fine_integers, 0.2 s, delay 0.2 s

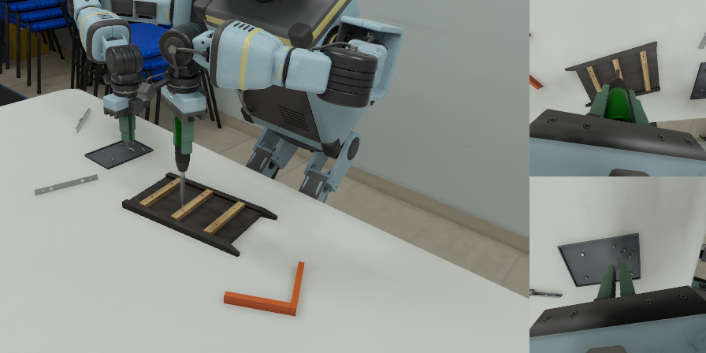R 394 -225 802, 0 0 -100, -100 -7 0, 8. L 513 102 943, 0 0 -100, -34 -94 0, 31. Base. Camera 1222 830 1461, -70 -51 -50, -62 78 8
39364,-22461,80239,22976,-21388,-2,842,51267,10163,94343,-30938,5422,4,3078,0,0,0

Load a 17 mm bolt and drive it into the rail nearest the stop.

39356,-22467,80201,22973,-21388,-6,921,51291,10118,93538,-30940,5420,8,0,0,2,0
